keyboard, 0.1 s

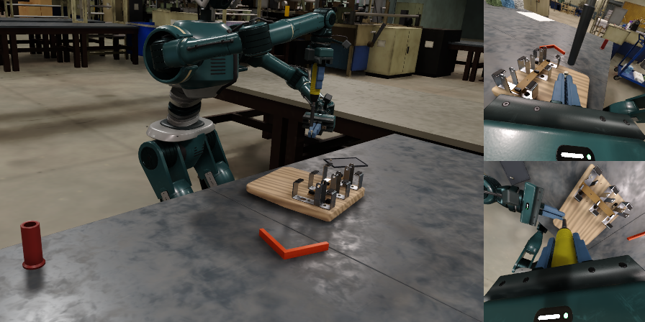R 259 248 1527, -1 100 0, 24 0 -97, 33. L 266 421 1540, -35 23 -91, -93 0 36, 3. Base. Camera 1353, 2 33 94, 100 -5 0

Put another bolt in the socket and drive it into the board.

R> f2 x33 L> x3
